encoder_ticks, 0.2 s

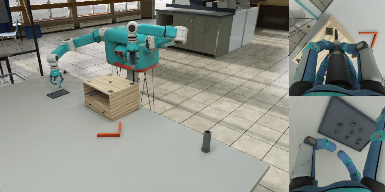R joints 58 54 -58 81 -102 84 -127, 520 -328 829, -1 4 -100, 95 -30 -2, 8, tips 0 -11 111, 91 0 113, 0 11 111, -93 0 111. L joints 98 92 -71 119 -65 98 138, 357 352 1113, 1 2 -100, 5 100 2, 22, tips 0 16 122, 17 0 122, 0 -20 122, -19 0 122. Torso joints 431. Base. Camera 1450 1383 1588, -68 -59 -43, -65 76 0
2703,2666,1388,2969,890,3001,601,8,0,-11,111,91,0,113,0,11,111,-93,0,111,3162,3097,1239,3406,1305,3168,3613,22,0,16,122,17,0,122,0,-20,122,-19,0,122,431,0,0,2048

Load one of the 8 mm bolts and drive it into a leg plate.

2699,2653,1365,2953,864,2981,514,8,0,-11,111,95,0,110,0,10,111,-96,0,108,3162,3097,1239,3406,1305,3169,3613,8,-1,-9,105,-17,8,95,-4,9,102,19,7,92,431,0,0,2048
